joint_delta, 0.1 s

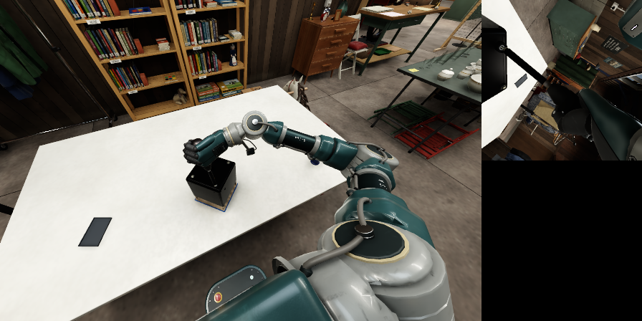R joints 43 58 -48 117 -56 42 35, 482 -19 346, 68 70 -22, -73 68 -12, 0, tips 36 65 102, 19 35 72, 5 34 71, -9 29 68, -20 28 66. Torso joints 761. Base. Head -25 52. Camera 119 -36 715, 55 -26 -79, -43 -90 0

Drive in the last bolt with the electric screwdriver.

R489497505497504499477500t497507496i502507482m499510482r499513482l498510481 B500500500
